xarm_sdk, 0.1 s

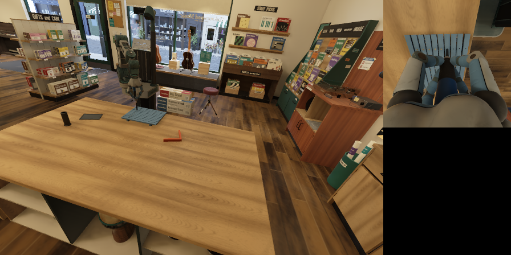R 393 211 169, -1 -1 -100, -72 70 0, 25, tips 0 -23 156, 23 0 155, 0 22 156, -21 0 156. Base. Camera 1580 959 695, -84 -16 -51, -24 96 10
arm.set_servo_cartesian([392.5, 211.2, 169.1, -180.0, -1.2, -134.1])
arm.set_gripper_position(134)
arm.move_thumb(0.0, -22.6, 155.8)
arm.move_index(22.7, 0.0, 155.2)
arm.move_middle(0.0, 21.8, 156.2)
arm.move_ring(-21.4, 0.0, 156.0)
base.move(0.0, 0.0, 0.0)

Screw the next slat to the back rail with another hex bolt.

arm.set_servo_cartesian([392.5, 211.3, 168.0, -180.0, -1.2, -134.1])
arm.set_gripper_position(56)
arm.move_thumb(-1.0, -6.6, 147.7)
arm.move_index(-2.4, -3.0, 140.3)
arm.move_middle(-7.0, -1.3, 144.0)
arm.move_ring(6.5, -3.0, 139.1)
